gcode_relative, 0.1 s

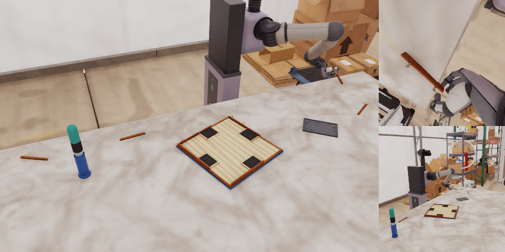R 502 -240 7, 89 -46 -1, 3 6 -100, 10, tips 15 23 91, 15 56 91, 5 36 62, -9 34 56. Base. Camera -853 -1494 914, 27 74 -61, 94 -35 0

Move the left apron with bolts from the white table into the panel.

G91 G1 X-5.8 Y3.2 Z-0.9 A0.0 B0.0 C0.0 S10.3
